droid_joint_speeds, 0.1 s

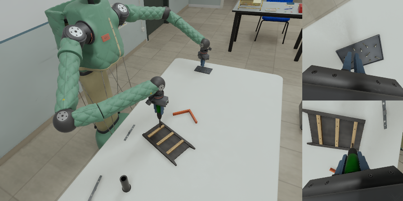R joints 52 54 -64 118 68 -94 -32, 649 -256 170, 0 -1 -100, -100 0 0, 31. L joints 48 71 -71 94 76 -70 75, 681 592 39, 0 -1 -100, 79 -62 1, 10. Torso joints 768. Camera 1070 -1028 1011, -40 65 -65, 88 46 -8

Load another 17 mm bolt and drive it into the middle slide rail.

[0.00, 0.00, 0.00, 0.00, 0.00, 0.00, 0.00, 1.00, 0.00, 0.00, 0.00, 0.00, 0.00, 0.00, 0.00, 0.91, 0.000]
